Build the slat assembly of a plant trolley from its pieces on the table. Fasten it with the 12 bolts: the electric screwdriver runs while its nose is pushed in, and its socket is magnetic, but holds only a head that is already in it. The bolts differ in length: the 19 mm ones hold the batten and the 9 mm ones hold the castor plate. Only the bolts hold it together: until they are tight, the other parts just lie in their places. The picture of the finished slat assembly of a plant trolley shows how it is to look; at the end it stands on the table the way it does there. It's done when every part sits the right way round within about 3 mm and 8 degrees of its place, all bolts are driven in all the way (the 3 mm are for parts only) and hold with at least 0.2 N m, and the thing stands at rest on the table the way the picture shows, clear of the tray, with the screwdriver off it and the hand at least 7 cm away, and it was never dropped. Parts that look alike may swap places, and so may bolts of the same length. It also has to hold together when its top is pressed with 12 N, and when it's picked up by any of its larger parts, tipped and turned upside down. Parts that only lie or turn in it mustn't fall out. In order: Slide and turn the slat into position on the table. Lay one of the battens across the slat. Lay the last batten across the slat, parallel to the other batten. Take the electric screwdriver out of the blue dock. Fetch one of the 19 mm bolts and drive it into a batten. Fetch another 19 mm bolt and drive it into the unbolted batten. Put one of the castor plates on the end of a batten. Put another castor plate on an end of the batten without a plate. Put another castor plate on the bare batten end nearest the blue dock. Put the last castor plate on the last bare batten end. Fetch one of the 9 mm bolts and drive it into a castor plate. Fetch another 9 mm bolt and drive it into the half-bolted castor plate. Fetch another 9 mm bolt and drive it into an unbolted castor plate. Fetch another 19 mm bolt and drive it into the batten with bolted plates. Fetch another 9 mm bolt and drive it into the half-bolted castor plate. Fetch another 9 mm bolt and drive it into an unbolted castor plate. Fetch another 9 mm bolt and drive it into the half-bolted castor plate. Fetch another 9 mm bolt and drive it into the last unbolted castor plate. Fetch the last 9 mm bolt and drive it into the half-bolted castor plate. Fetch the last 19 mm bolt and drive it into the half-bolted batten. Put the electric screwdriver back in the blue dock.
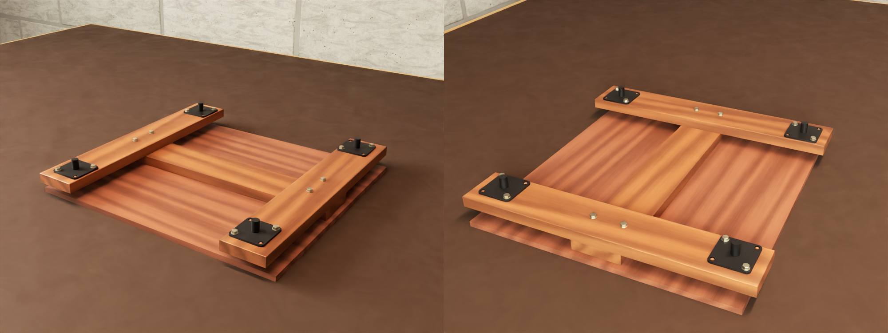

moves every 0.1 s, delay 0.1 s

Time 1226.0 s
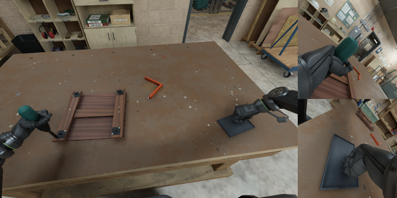C549 R610648338500600500400500508000t515534589i516545590m505537554r492536548l482534543e617564280 L413602322593502536536506407000t512463597i518477595m506467565r492468564l481469562e409620218

Re502538478
Rt500503499
R501499499t500502499i500497498
R508497497i500497499l500500501 Li503517484
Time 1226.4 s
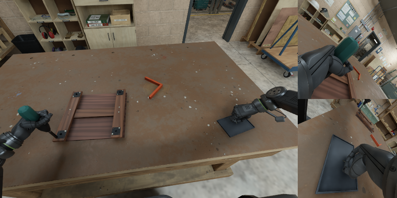C549 R608648339498600500400498505000t515534589i516545590m505537553r492536547l482535542e617568279 L413602322593502536536506407000t512463597i518477595m506467565r492468564l481469562e409620218

R508495497i500498499m500500501r500499501l500499501
R503492498
R499489499t500501500m500500502r500499502l501499501
R499486499t500502500
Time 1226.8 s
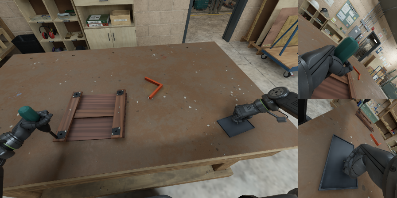C549 R610647338500600500400500508000t515534589i516545591m505537554r492536548l481535543e618573275 L413602322593502536536506407000t512463597i518477595m506467565r492468564l481469562e409620218

R499484499l501500501
R499484499m500500501
R499488500r500500501l500500501
hold
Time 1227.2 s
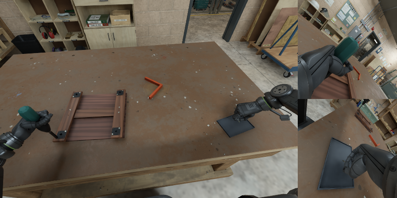C549 R610643338500600500400500508000t515534590i516545591m505537555r492535549l482534544e619571273 L413602322593502536536506407000t512463597i518477594m506467565r492468564l481469562e409620218

Rm500500501 Li503516485
hold
hold
R498499499
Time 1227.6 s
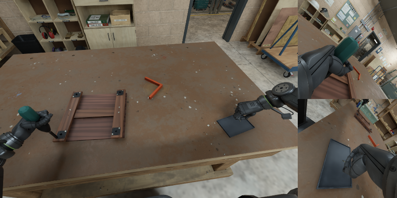C549 R610642338500600500400500508000t515534590i516545591m506537556r492535550l482534545e620571273 L413602322593502536536506407000t512463597i518478594m506467565r492468564l481469562e409620218

hold
hold
hold
hold
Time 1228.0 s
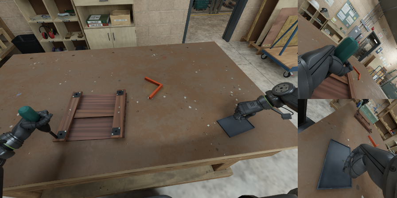C549 R610642338500600500400500508000t515534590i516545591m506537556r492535550l482534545e620571273 L413602322593502536536506407000t512463597i518478594m506467565r492468564l481469562e409620218

Li503516486
R498498499 L499502500500500499500
R494494498500501500500 L502499503498500501500
R487491495500502500500 L505497507495500503500i504518483
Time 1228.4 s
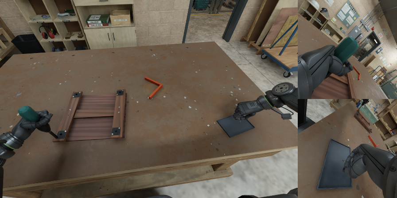C549 R610641338500600500400500508000t515534590i516545591m506537556r492535550l482534545e620571272 L413602322593502536536505407000t512463597i518477595m506467565r492468564l481469562e409620218

R476491490500503500500 L511500513491500507500
R466493485500504500500 L515505516487501511500
R458495482500505500500 L519509519485500514500
R454496480500506501500 L520512519483500516500i503517484
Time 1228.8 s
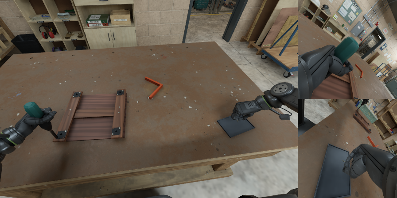C549 R605639336500600500401500510000t515534590i516545591m506537556r492535550l482534545e622568268 L416603326593512535536500407000t512463597i518477595m506467565r492468564l481469562e404617218

R452497480500507501500 L521514519483500516500
R452497481500507501500 L520514519482500517500
R452497481500507501500 L520511519482500517500
R452498481500507501500 L522507518482500516500
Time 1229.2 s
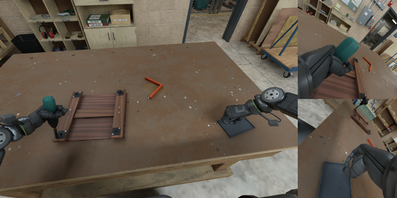C549 R590638330501600500401501517000t515534590i516545591m506537556r492535550l482534545e625563263 L422608332589534530536489407000t512463597i518477595m506467565r492468564l481469562e394609223

R451498481500507501500 L533503518482502513500
R450498481500507501500 L545501517481504509500
R449498482500507501500 L556502517481506505500
R450498483500507501500 L562504517480507503500
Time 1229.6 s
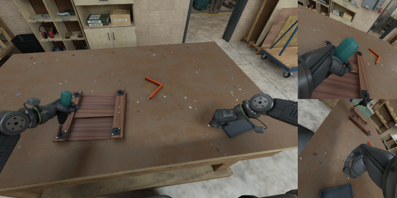C549 R575638325501600500403501525000t515534590i516545591m506537556r492535550l482534545e626562261 L432611337584551519536476410000t512463597i518477594m506467565r492468564l481469562e390605235

R450498484501507501500 L566505515480509501500e518499560
R450499485501508501500 L567506514481509500500i503516485e515490560
R450499486501508501500 L567508512481510500500e512481560
R450499487500509501500 L567509511481509500500e513477560
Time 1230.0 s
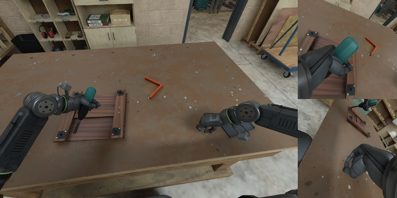C549 R559638320501600500405501532000t515534590i516545591m506537556r492535550l482534545e625564262 L452614341584554501529457414000t512463597i518478594m506467565r492468564l481469562e395605253

R450499489500509501500e490519519 L568510510481509500500e518475560
R450499490500509501500 L569511509481509500500e524474560
R449499491500509501500 L569512509481509500500e530473558
R449499492500510501500 L568514508481509501500e538476555
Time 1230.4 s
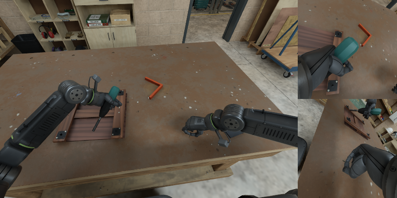C549 R544638317500600500409500541000t515534590i516545591m506537556r492535550l482534545e622570267 L474618344584552481520440423000t512463597i518477594m506467565r492468564l481469562e400598271

R448499495501510500500 L566515507481509501500e545478551
R448499497501511500500i501497499 L566516506481509501500i503516486e553483546
R448500500501511500500 L566516504482509500500e559483542
R449501502500511500500 L565517503482509500500e565486536
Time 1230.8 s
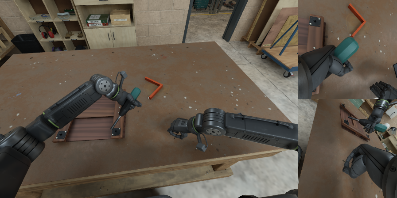C549 R528638315500600500414501550000t515535590i516545591m506537556r492535550l482534545e615580275 L495623346581545463513424436000t512463597i518477594m506467565r492468564l481469562e413592287

R451503505500512500500 L562517503483508500500t512481491i504518484e568484531
R455504506500511500500 L556516502485507500500i504518483e567483526
R463503505500509500500 L545512502489505500500e558483519
R472501503500507500500 L532507501492504500500
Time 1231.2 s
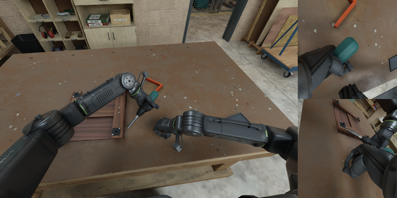C549 R512639317500600499420501561000t515534590i517545591m505537556r492535550l482534545e603592283 L514629346577536447507413451000t511462596i518476596m506467565r492468564l481469562e433588297

L518503500
Li503517484
hold
R498500499501500500500
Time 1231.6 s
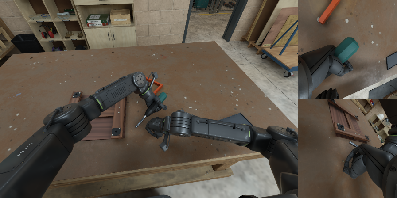C549 R505640318500600499424501565000t515534590i517545591m505537556r492535550l482534545e597596287 L522632346575532442505410457000t512462596i518477595m506467565r492468564l481469562e444585300

L500498499
Ri500497498
hold
R500499499
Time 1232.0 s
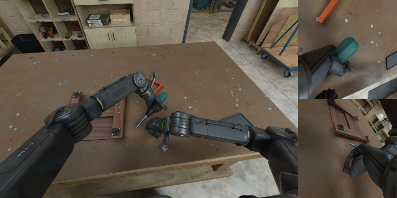C549 R505640318500600499424501565000t515534590i516545591m505537556r492535550l482534545e596596287 L522632346575532442505410457000t512462596i518477594m506467565r492468564l481469562e445585300

hold
Li503517485
L499498499501500501500
hold
Li504519482
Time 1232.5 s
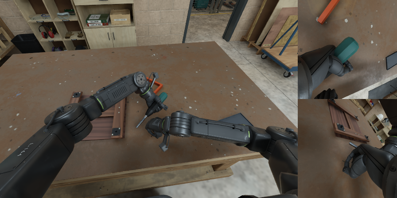C549 R505640318500600499424501565000t515534590i516545591m506537556r492535550l482534545e597596287 L522632346575532442505410457000t511462596i518476596m506467565r492468564l481469562e445585300

R499499499
R493495497
R484490496
R472485496500500499500 Li504518483
R462481497
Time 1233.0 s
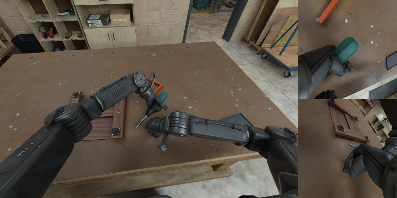C549 R504639318500600499424501565000t515534590i516545591m505537556r492535550l482534545e595597287 L522632346575532442505410457000t511462596i518477595m506467565r492468564l481469562e445585300

R456482503e457504526
R453485511e455495531
R452491518
R454495522e455493526
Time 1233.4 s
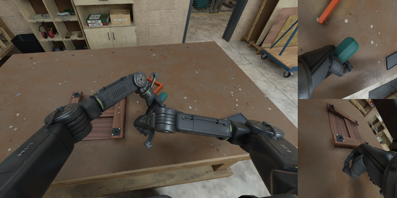C549 R492634319501600499424502565000t515534590i516545591m506537556r492535550l482534545e583599295 L522632346575532442505410457000t512462596i518477595m506467565r492468564l481469562e445585300

R460498521 Li503517484
R469499518
R479499511
hold
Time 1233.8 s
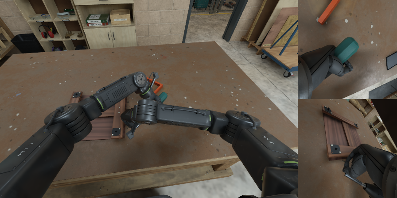C549 R479633326502600499424502565000t515534590i516544591m506537556r492535550l482534545e571597302 L522632346575532442505410457000t512462596i518477595m506467565r492468564l481469562e445585300

hold
hold
hold
hold
hold
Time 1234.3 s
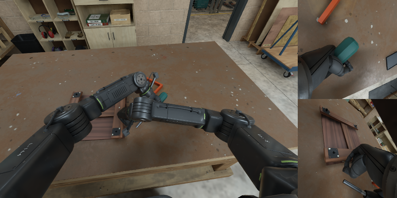C549 R476633327501600499424501565000t515534590i516544591m505537556r492535550l482534545e568597303 L522632346575532442505410457000t512462596i518478594m506467565r492468564l481469562e445585300

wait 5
R502501498 Li503516485
R507506496
R513512492
R519518488
R521519488
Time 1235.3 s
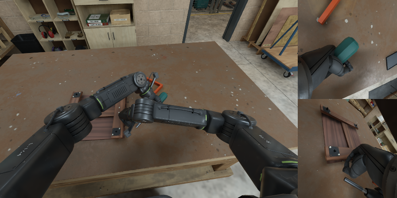C549 R478634327501600499424501565000t515534590i516544591m506537556r492535550l482534545e570597302 L522632346575532442505410457000t512462596i518478594m506467565r492468564l481469562e445585300

R519515491
R514509496
hold
hold
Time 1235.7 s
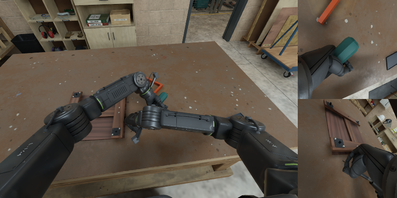C549 R484639324501600499424501565000t515534590i516544591m506537556r492535550l482534545e576599298 L522632346575532442505410457000t512462596i518478594m506467565r492468564l481469562e445585300

R501498499
hold
Li503516486
hold
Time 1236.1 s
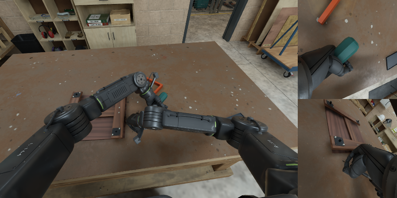C549 R485639324501600499424501565000t515534590i516544591m505537556r492535550l482534545e577599298 L522632346575532442505410457000t512462596i518478594m506467565r492468564l481469562e445585300

Rt501502499i501496497l500500501
R501499500t501506497i501493495 Li504518483
R501499501t502510494i502489492m500500499r500500499l500500499
R502498502m500500498r500501498
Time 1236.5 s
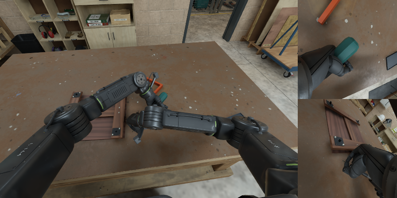C549 R485639324501600499424501565000t515534590i516544591m506537556r492535550l482534546e577599298 L522632346575532442505410457000t512462596i518477595m506467565r492468564l481469562e445585300

R502498502
R502498501502500499500m500500498r500501498l500501498 Li503517484
R502498501504500497500
R502498501507500494500
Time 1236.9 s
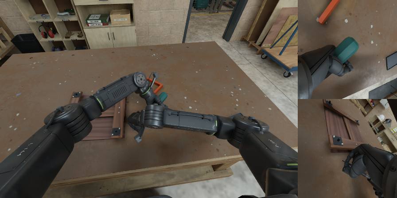C549 R485639325502600500424501565000t516535590i517544591m506537554r492536548l482535543e577599298 L522632346575532442505410457000t512462596i518477595m506467565r492468564l481469562e445585300

R502498502510500492500
R502498502509500493500m500501499
R502498503507500495500
R503498503
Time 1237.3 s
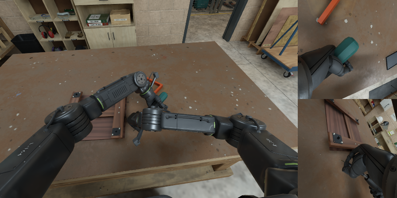C549 R486639326509599509424501565000t516534590i517544591m506538553r492536547l481535543e576598299 L522632347575532442505410456000t512462596i518477594m506467565r492468564l481469562e445584300

R503498503502500498500
R504499503
R503499504
hold
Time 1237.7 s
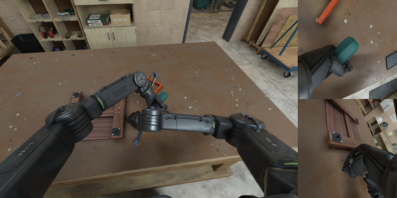C549 R487638327511599511424501565000t517534590i517544591m506538553r492536547l481535543e575598299 L522631347575532442505410456000t512462596i518478594m506467565r492468564l481469562e446584300

hold
Li503516485
hold
R502499501
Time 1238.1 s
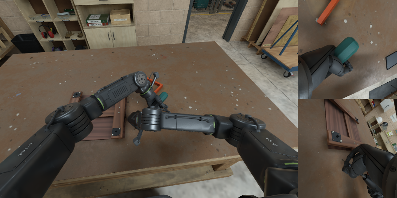C549 R487639327511599511424501565000t517535590i517544591m506538553r492536547l481535543e575598299 L522631347575532442505410456000t512462596i518478594m506467565r492468564l481469562e446584300

hold
hold
hold
hold
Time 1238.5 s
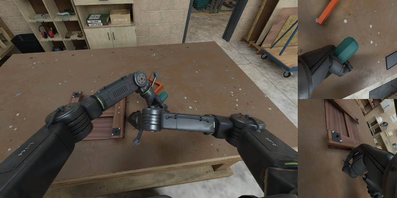C549 R487639327511599511424501565000t517534590i517544591m506538553r492536547l481535543e575598299 L522631347575532442505410456000t512462596i518478594m506467565r492468564l481469562e446584300

hold
hold
Li503516486
hold
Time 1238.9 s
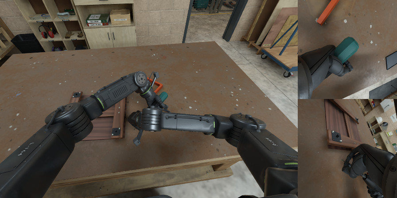C549 R487639327511599511424501565000t517534590i517544591m506538553r492536547l481535543e575598299 L522631347575532442505410456000t512462596i518478594m506467565r492468564l481469562e446584300

hold
R500499499 Li504518483
R498500496499500501500t500508496i501492495
R497500495495500504500t500503499i500497499
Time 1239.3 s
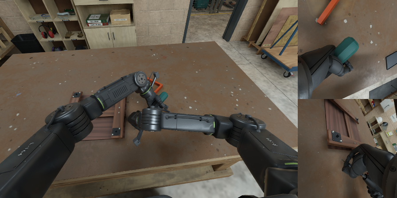C549 R487639327511599511424501565000t517534590i517544591m506538553r492536547l481535543e575598299 L522631347575532442505410456000t512462596i518477595m506467565r492468564l481469562e446584300

R496500494491501508500t500499500i500501500
R497499494490501509500t500498500e507498498 Li503517484
R496497494491500508500t500497500i500502500
R498489495t500497500i500503500
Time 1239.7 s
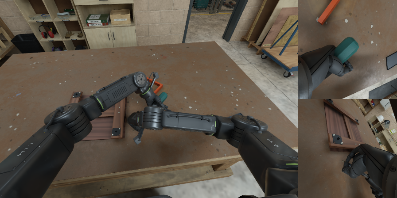C549 R486639325504600503424501565000t516533590i516545591m506538553r492536547l481535543e576599298 L522632346575532442505410457000t512462596i518477595m506467565r492468564l481469562e445585300

R503481496t500496500i500505500m500499502r500500501l500500501
R518478492499500501500t499496500i499505500m500499505r500498503l501498502
R536480486r500497504l501498505 L498498498
R552484481m500500505r500498505l500499503 L492494500502499500500
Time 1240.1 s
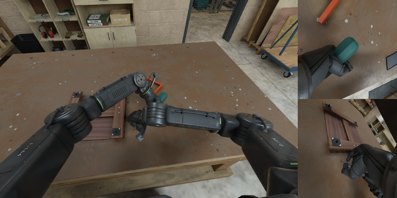C549 R488634323501600499424501565002t516529590i516550591m506537556r492535549l482534544e579596299 L522632346575532442505410457000t512462596i518477594m506467565r492468564l481469562e445585300

R562486478t499499500m500500505l500500502 L483490501505498498500
R562489477r500499503l500500501 L469483502509497496500
R558490477m500499503r500500502l500500501 L457477502512496494500e443500489
R545493481r500500502l500500501 L446472504515495493500
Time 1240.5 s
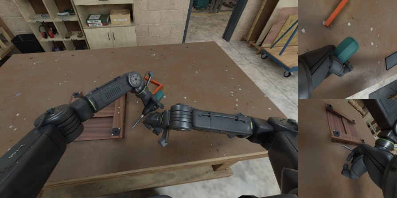C549 R506630317500600500424500565004t515527590i515551591m506537561r492533553l482533547e596591291 L516629347577533446504413452000t512462596i518477594m506467565r492468564l481469562e438585299

R533495486r500501502l500499503 L441470504516494492500
R519497491 L438470504516494492500i503516485
L437471504516494491500
L435472503517494491500e446498467
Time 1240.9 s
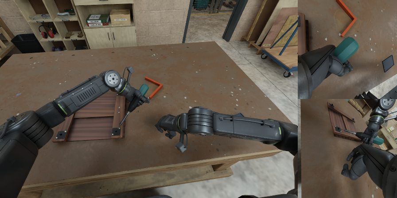C549 R517628313500600500424501565004t515527590i515551591m506536562r492534556l482532550e608585283 L499620350584534457500422438000t512462596i518478594m506467565r492468564l481469562e418585294

R501500498 L434473501517494492500
L434473500517494492500
L434473499517494492500
L434474498517494491500
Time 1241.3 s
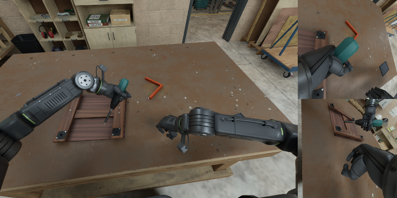C549 R517628313501600499424501565004t515527590i515551591m506536562r492534556l482532550e609585282 L479612352590533470498435424000t512462596i518478594m506467565r492468564l481469562e401585283

L433476497517494491500
L433478496517494492500e470498460
R500499499 L433479495517494492500i503516486
L433481493517494492500
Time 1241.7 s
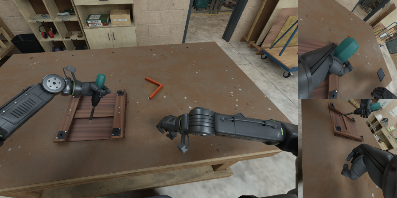C549 R518628313501600499424501565004t515527590i515551591m506536562r492534556l482532550e609584282 L458605352594528482498450413000t512462596i518478594m506467565r492468564l481469562e389585270

L433482492517494491500
L432484491517494491500i504518483
L432485490517494491500
L432487489517494492500e492504472
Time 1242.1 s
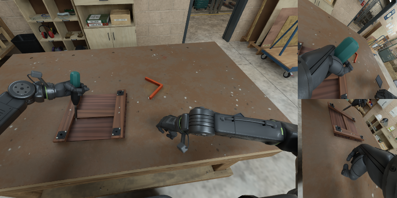C549 R518628313501600499424501565004t515527590i515551591m506536562r492534556l482532550e609584283 L437599351598520493500467405000t511462596i518477595m506467565r492468564l481469562e383585258

L432489488517493492500
L432491487518493491500i503517484
L433493487518494491500
L436494487517494491500e509520496
